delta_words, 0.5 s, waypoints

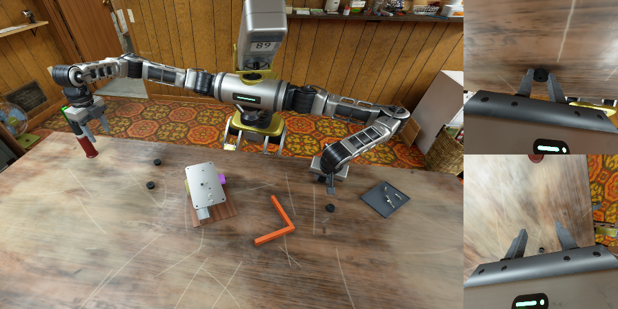R -477 463 613, 0 100 0, 34 0 94, 56. L 338 616 531, 17 91 37, -91 0 42, 29. Base. Camera 635, 0 68 73, 100 1 0

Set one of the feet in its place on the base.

R right 51 away 14 tipaway 13 cw 19 tipleft 3 close 15 L left 12 up 28 near 2 tipnear 1 cw 1 tipleft 3 close 28 B500500500
